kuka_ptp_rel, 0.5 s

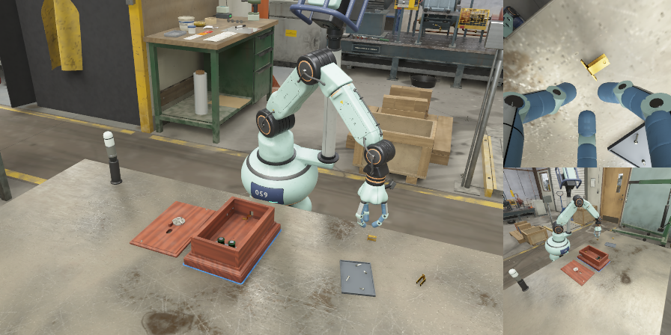R joints -59 31 99 -14 45 42, 244 443 72, 2 0 -100, 89 45 1, 25, tips 0 -20 147, 17 10 147, -17 10 147. Torso joints 180. Base. Camera 1561 565 907, -82 -34 -45, -39 92 2

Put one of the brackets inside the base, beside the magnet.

PTP_REL {A1 -0.96, A2 4.50, A3 -4.44, A4 0.65, A5 0.57, A6 -5.36}
GRIP(24.8)
